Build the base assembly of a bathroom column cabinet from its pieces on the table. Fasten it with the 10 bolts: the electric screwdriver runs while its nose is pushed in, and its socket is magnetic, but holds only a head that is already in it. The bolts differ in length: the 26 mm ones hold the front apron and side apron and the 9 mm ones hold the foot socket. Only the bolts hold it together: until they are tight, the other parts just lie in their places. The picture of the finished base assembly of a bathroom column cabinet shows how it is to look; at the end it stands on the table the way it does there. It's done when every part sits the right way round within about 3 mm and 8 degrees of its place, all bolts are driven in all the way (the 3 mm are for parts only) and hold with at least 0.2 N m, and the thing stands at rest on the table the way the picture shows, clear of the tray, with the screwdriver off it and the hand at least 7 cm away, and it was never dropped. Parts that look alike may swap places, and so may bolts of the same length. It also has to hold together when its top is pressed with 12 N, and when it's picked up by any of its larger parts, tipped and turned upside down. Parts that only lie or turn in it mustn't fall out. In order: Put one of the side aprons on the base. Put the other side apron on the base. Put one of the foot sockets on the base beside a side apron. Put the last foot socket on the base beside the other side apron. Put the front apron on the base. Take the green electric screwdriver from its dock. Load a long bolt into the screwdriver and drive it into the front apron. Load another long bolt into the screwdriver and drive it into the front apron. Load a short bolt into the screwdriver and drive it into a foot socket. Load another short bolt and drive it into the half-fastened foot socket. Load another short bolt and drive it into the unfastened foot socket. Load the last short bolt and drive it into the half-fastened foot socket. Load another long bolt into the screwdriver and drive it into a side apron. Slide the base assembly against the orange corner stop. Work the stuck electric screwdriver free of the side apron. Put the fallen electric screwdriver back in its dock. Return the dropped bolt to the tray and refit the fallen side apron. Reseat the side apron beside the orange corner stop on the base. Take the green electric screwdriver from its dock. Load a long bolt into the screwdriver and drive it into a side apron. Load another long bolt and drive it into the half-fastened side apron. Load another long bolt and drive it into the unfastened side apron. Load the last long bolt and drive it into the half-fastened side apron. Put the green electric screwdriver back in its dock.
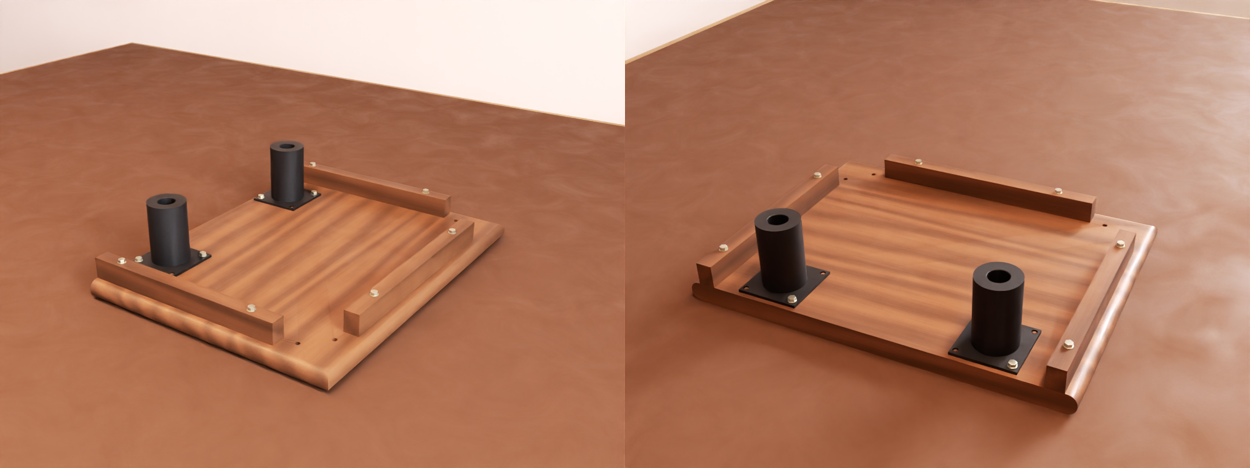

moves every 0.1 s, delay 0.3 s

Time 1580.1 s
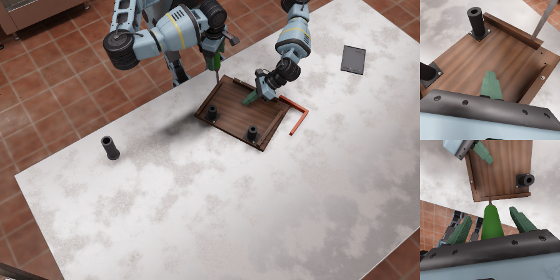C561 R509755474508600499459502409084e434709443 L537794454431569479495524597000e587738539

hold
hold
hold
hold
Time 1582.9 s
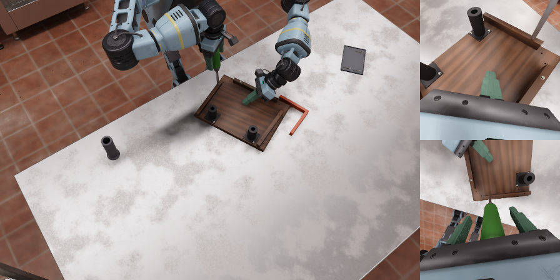C561 R508755475508600499459502409084e434709443 L537794454431569479495524597000e587738539

hold
hold
hold
hold
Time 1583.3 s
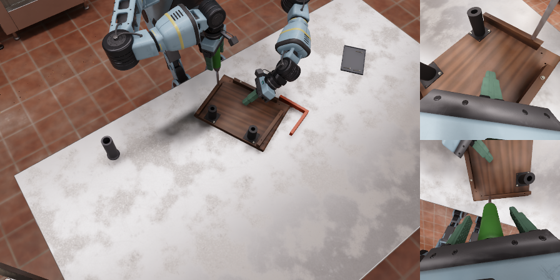C561 R508755475508600499459502409084e434709443 L537794454431569479495524597000e587738539

hold
hold
hold
hold
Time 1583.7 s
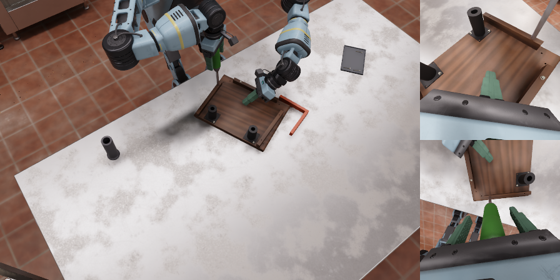C561 R508755475508600499459502409084e434709443 L537794454431569479495524597000e587738539

hold
hold
hold
hold
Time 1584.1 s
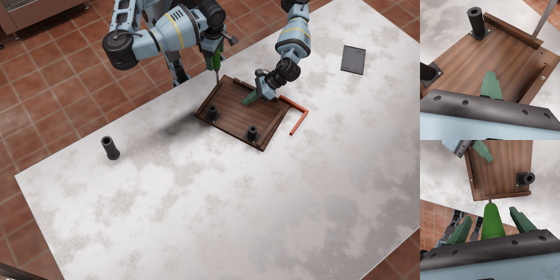C561 R508755475508600499459502409084e434709443 L537794454431569479495524597000e587738539

hold
hold
hold
hold
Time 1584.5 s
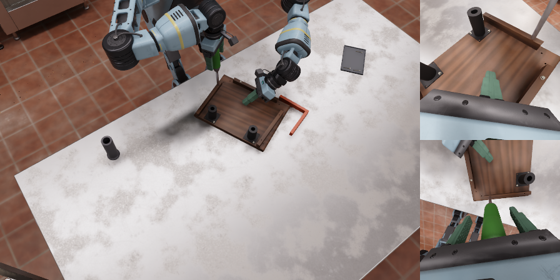C561 R508755475508600499459502409084e434709443 L537794454431569479495524597000e587738539

hold
hold
R501501498501500500466
R501502497
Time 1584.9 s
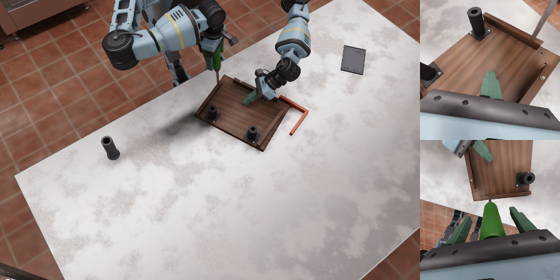C561 R508755475508600499459502409084e434709443 L537794454431569479495524597000e587738539

R501503495501500500500
R501504495
hold
R501501498
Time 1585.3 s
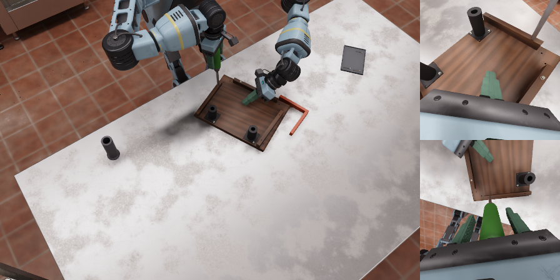C561 R509755474508600500459503409054e434710443 L537794454431569479495524597000e587738539

R501500498500500500460
R501501498501500500460
R501501499501500500460
R500501499500500500465
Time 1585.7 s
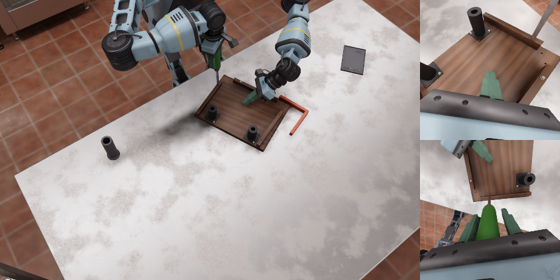C561 R509756474508600500459503409050e434710443 L537794454431569479495524597000e587738539

hold
R499501498
hold
hold
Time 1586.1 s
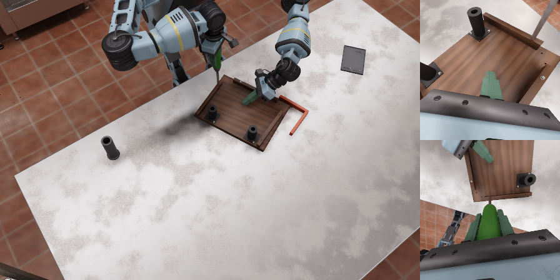C561 R509756474509600500459504409033e433710443 L537794454431569479495524597000e587738539

hold
hold
hold
R499500499
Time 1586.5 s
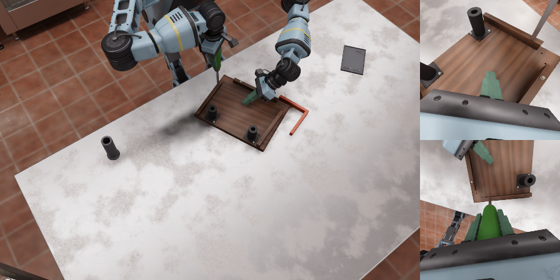C561 R509756474510599500459504409033e433710443 L537794454431569479495524597000e587738539

R499500499
hold
hold
hold
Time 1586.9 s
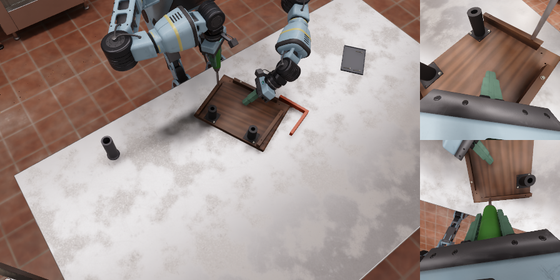C561 R509756473510599500459504409033e433710443 L537794454431569479495524597000e587738539

hold
hold
R499500499
hold
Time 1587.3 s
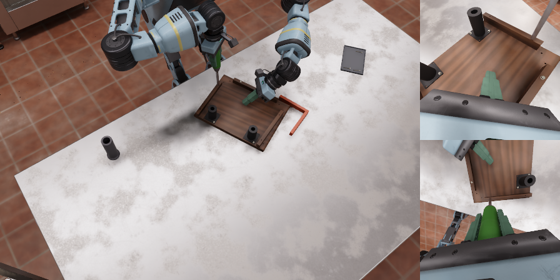C561 R509756473511599500459504409033e433710443 L537794454431569479495524597000e587738539

hold
hold
hold
hold
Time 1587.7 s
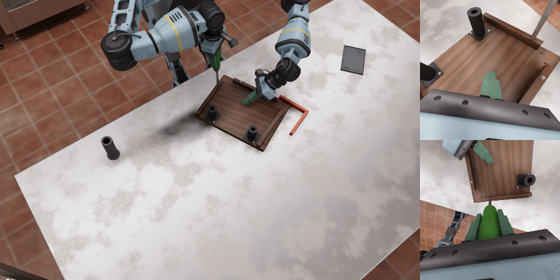C561 R509756473510599500459504409033e433710443 L537794454431569479495524597000e587738539

R499501499
hold
hold
hold
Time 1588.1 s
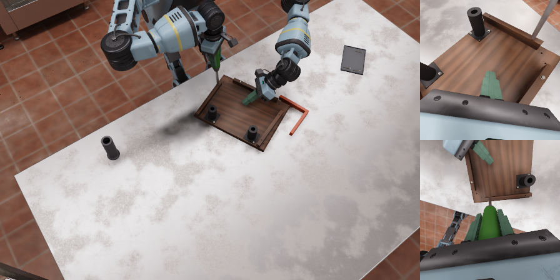C561 R509756473510600500459504409033e434710443 L537794454431569479495524597000e587738539

hold
hold
hold
hold
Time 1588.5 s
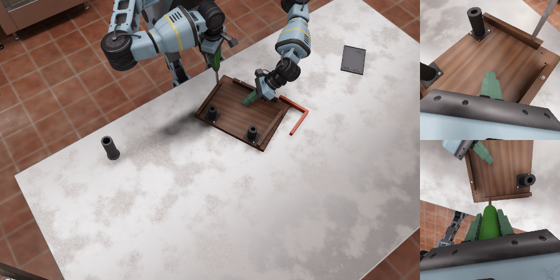C561 R509756473510599499459504409033e433710443 L537794454431569479495524597000e587738539

hold
hold
hold
hold
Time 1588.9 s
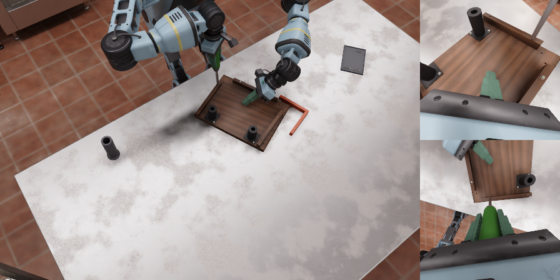C561 R509756473511599499459504409032e433710443 L537794454431569479495524597000e587738539

hold
hold
hold
hold
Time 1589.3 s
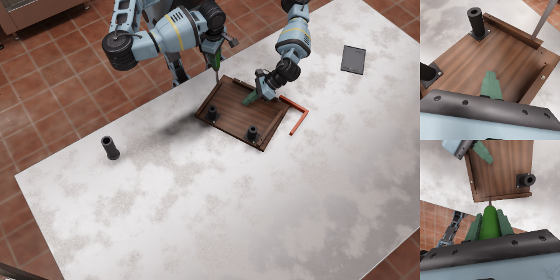C561 R509756474509600500459503409033e434710443 L537794454431569479495524597000e587738539

hold
hold
hold
hold
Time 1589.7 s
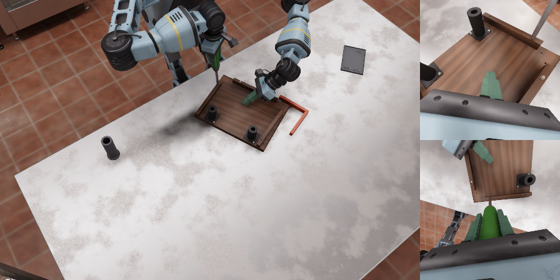C561 R509756473509600500459504409032e434710443 L537794454431569479495524597000e587738539

hold
hold
hold
hold
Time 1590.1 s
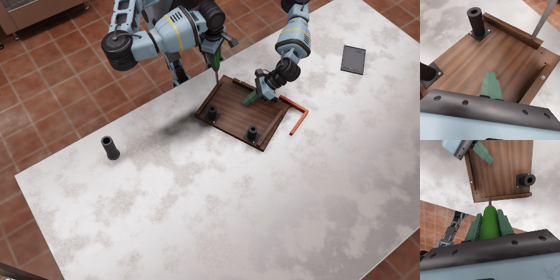C561 R509756473509600500459503409033e433710443 L537794454431569479495524597000e587738539

hold
hold
hold
R499500499
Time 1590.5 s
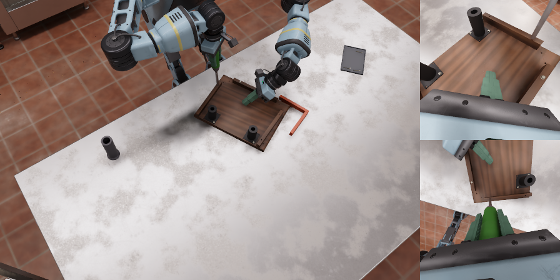C561 R509756473510599499459504409033e433710443 L537794454431569479495524597000e587738539

hold
R499501499
hold
hold
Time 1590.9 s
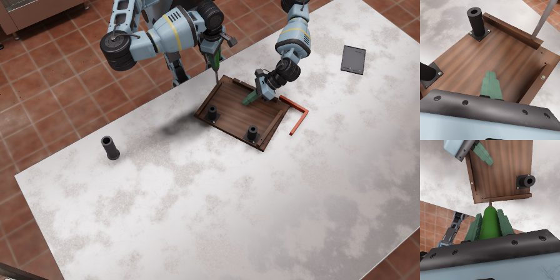C561 R509756473510600499459503409032e433710443 L537794454431569479495524597000e587738539

hold
hold
hold
R499501500
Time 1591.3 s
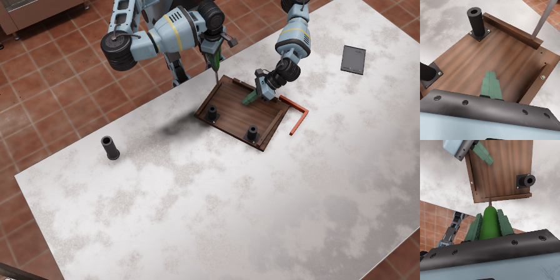C561 R509756473511599499459504409032e432710443 L537794454431569479495524597000e587738539

hold
hold
hold
hold
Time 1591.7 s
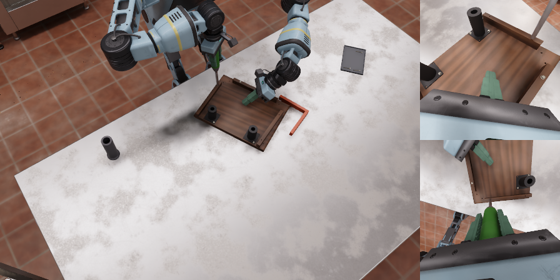C561 R509756473511599499459503409033e433710443 L537794454431569479495524597000e587738539

hold
hold
hold
hold
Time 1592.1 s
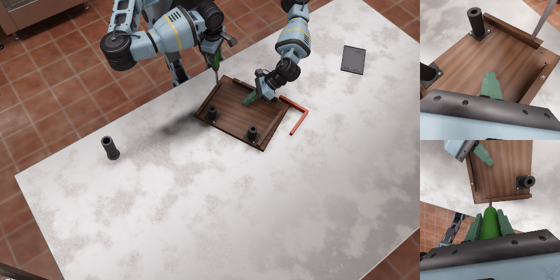C561 R509756473512599498459503409032e433710443 L537794454431569479495524597000e587738538

R498502500
R498501500
hold
hold
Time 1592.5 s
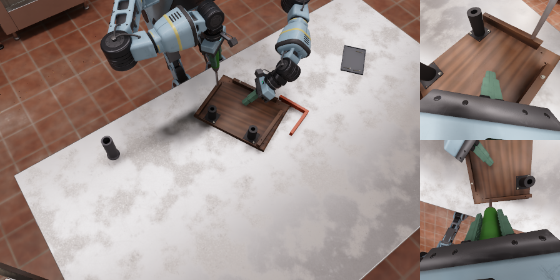C561 R509756473511599499459503409033e433710443 L537794454431569479495524597000e587738538

R499501499
hold
R499502500
R499501500
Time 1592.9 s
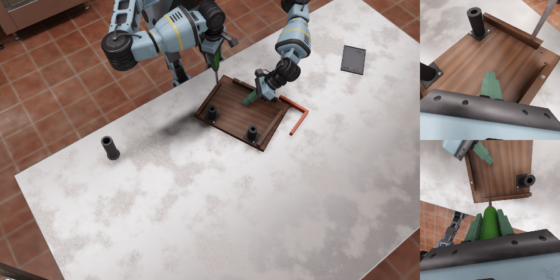C561 R509756473511599499459503409033e433710443 L537794454431569479495524597000e587738539

hold
hold
hold
hold
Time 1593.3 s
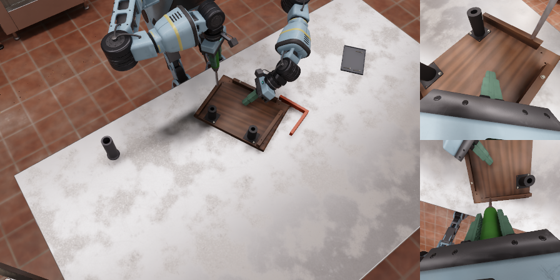C561 R509755473511599499459503409033e433710443 L537794454431569479495524597000e587738539

hold
hold
hold
hold
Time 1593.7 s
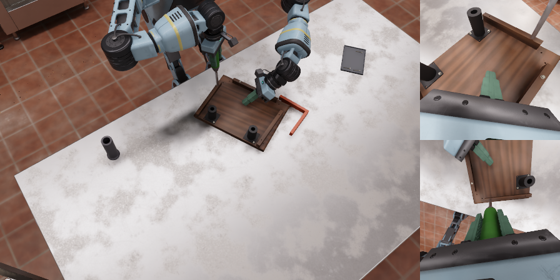C561 R509755473512599498459503409033e433710443 L537794454431569479495524597000e587738539

hold
hold
hold
hold
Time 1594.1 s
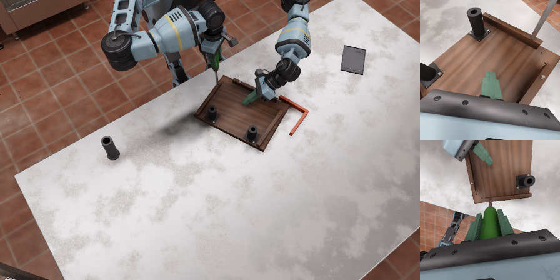C561 R509755473511599499459503409033e433710443 L537794454431569479495524597000e587738539

hold
hold
hold
R499503500
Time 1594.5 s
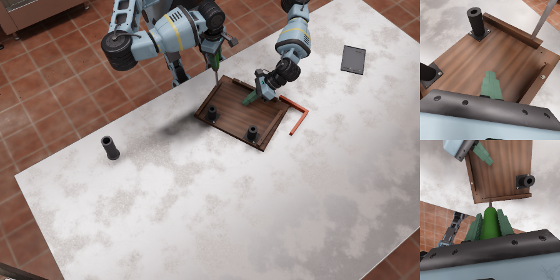C561 R509755473510599499459503409032e433710443 L537794454431569479495524597000e587738538

R498502500
hold
hold
hold
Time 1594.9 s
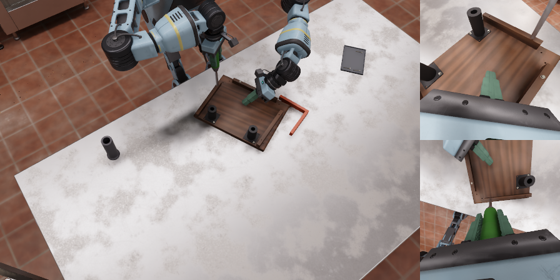C561 R509756473511599499459503409033e433710443 L537794454431569479495524597000e587738538

hold
R499501500
hold
hold
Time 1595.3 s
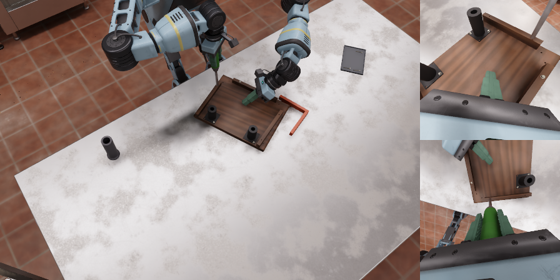C561 R509755473509600499459503409032e433710443 L537794454431569479495524597000e587738538

hold
R499502500
hold
hold
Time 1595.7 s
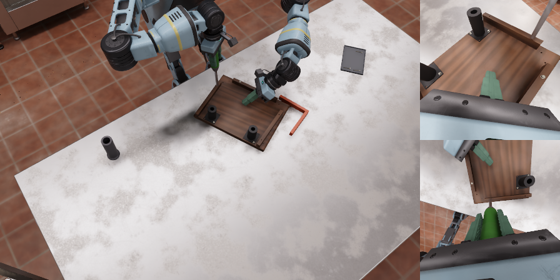C561 R509755473510600499459503409033e433710443 L537794454431569479495524597000e587738538

hold
hold
R498502500
hold
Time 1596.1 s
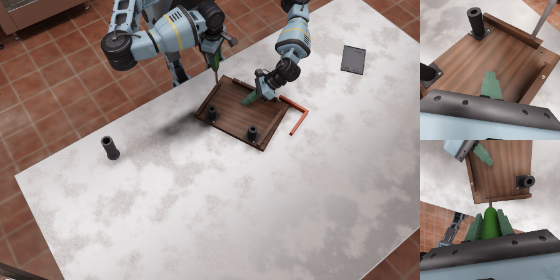C561 R509755473510599499459503409033e434710443 L537794454431569479495524597000e587738538

hold
hold
hold
R498501500
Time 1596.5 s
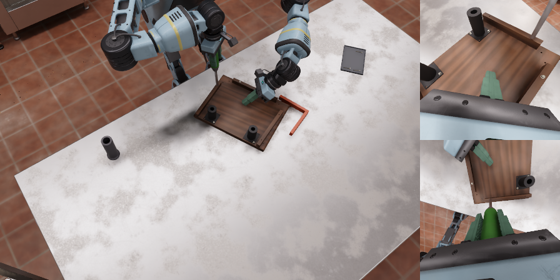C561 R509755473510599498459503409033e433710443 L537794454431569479495524597000e587738539

hold
hold
hold
hold
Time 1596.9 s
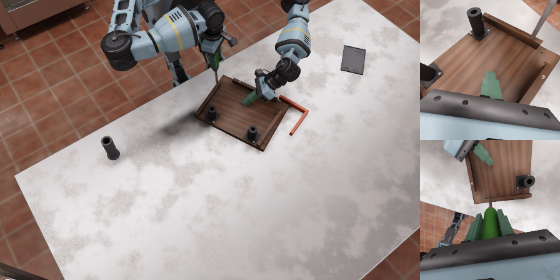C561 R509755473511599498459503409033e433710443 L537794454431569479495524597000e587738538

hold
hold
hold
hold
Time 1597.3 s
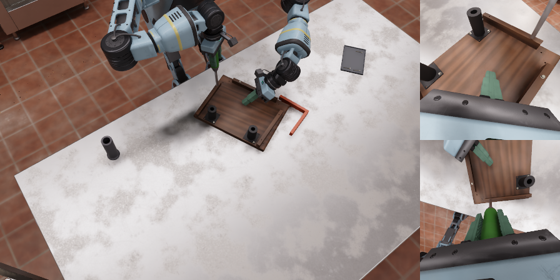C561 R509755473510599498459503409033e433710443 L537794454431569479495524597000e587738538

hold
hold
hold
R499502500
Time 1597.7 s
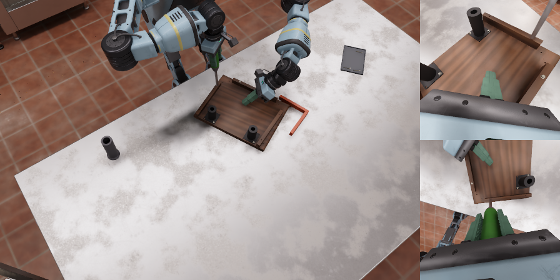C561 R509756473509600499459503409033e433710443 L537794454431569479495524597000e587738538

hold
R498501500
hold
hold
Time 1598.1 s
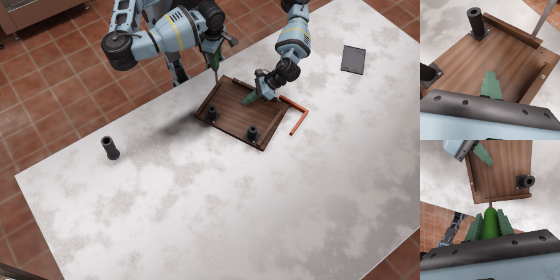C561 R509755473511599498459503409033e433710443 L537794454431569479495524597000e587738538

hold
hold
hold
hold
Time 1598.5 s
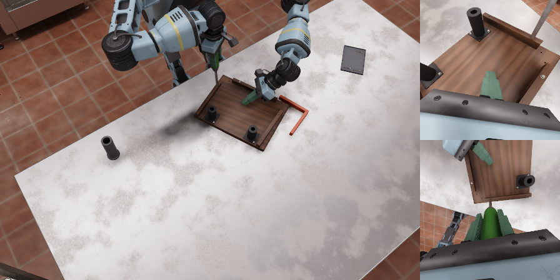C561 R509755473509600499459503409033e434710443 L537794454431569479495524597000e587738538

hold
hold
hold
hold
